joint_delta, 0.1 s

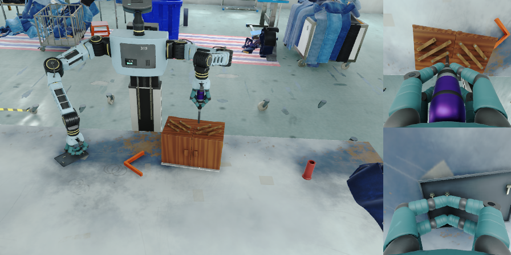R joints 73 49 -111 82 -98 53 -95, 481 -291 755, 3 3 -100, 67 -74 0, 0, tips 19 -5 108, 19 5 108, -19 6 108, -19 -6 108. L joints 97 64 -80 94 -86 107 -60, 479 351 1107, -1 1 -100, 0 -100 -1, 8, tips 19 12 130, 19 -12 130, -19 -6 129, -19 4 129. Torso joints 731. Base. Camera 1777 289 1832, -83 2 -56, -1 100 5

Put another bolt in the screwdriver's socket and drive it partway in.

R502502500503500502501500t500503498i500496497m500495497r500504497 L501500500500500501500492t497476486i506540466m508525483r500470475 B500500500
